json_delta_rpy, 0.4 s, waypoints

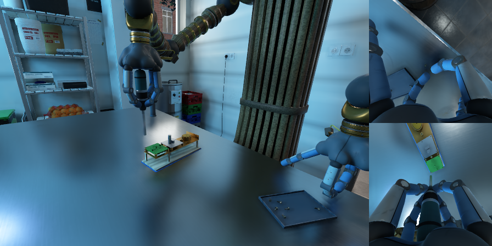R 723 -15 230, 2 -3 -100, 87 49 1, 21, tips 0 -21 174, 21 0 173, 0 20 175, -20 -1 174. L 374 458 15, 1 0 -100, -99 13 -1, 11, tips 0 16 163, 146 0 158, 0 -15 163, -146 0 157. Base. Camera 945 519 345, -57 -76 -32, -80 60 1

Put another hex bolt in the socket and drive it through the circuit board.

{"right": {"position": {"x": 0.0, "y": 0.0, "z": 1.2}, "grip": 0.03, "thumb": {"thumb_x": 1.0, "thumb_y": 21.0, "thumb_z": -14.9}, "index": {"index_x": -28.0, "index_y": 1.0, "index_z": -20.0}, "middle": {"middle_x": -0.8, "middle_y": -31.0, "middle_z": -23.0}, "ring": {"ring_x": 28.1, "ring_y": -0.8, "ring_z": -19.0}}, "left": {"position": {"x": -0.4, "y": -16.0, "z": -2.9}, "grip": 0.07, "thumb": {"thumb_x": 0.0, "thumb_y": 1.0, "thumb_z": 0.0}, "index": {"index_x": 0.3, "index_y": 0.0, "index_z": -0.3}, "middle": {"middle_x": 0.0, "middle_y": -1.2, "middle_z": 0.1}, "ring": {"ring_x": -0.1, "ring_y": 0.0, "ring_z": -0.1}}}
